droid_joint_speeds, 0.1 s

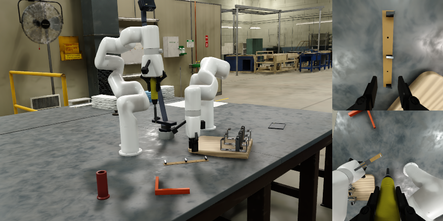R joints -16 -54 9 133 8 99 55, 263 -317 373, 2 0 -100, -90 -43 -1, 33. L joints 39 48 27 75 -22 62 -56, 417 -217 84, -1 -1 -100, -83 56 0, 42. Camera 1361 -1286 538, -71 68 -19, 69 72 -4

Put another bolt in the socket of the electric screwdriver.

[0.00, 0.00, -0.02, 0.00, -0.01, 0.00, -0.01, 1.00, 0.00, 0.00, 0.00, 0.00, 0.00, 0.00, 0.00, 0.52]
